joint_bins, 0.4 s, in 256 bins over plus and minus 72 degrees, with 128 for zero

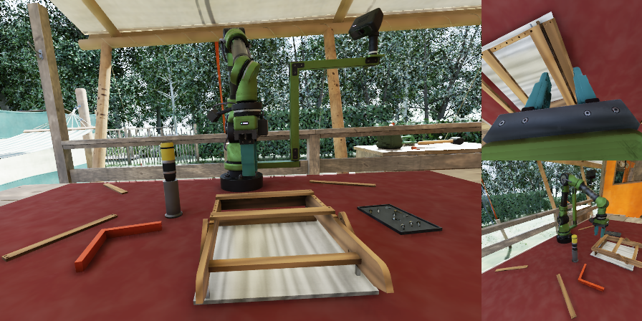R joints 4 9 11 118 -18 62 -92, 338 37 138, 0 1 -100, -99 13 0, 40. Camera 864 39 243, -99 -4 -16, -4 100 -5

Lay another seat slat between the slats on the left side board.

139 107 116 134 128 144 143 119
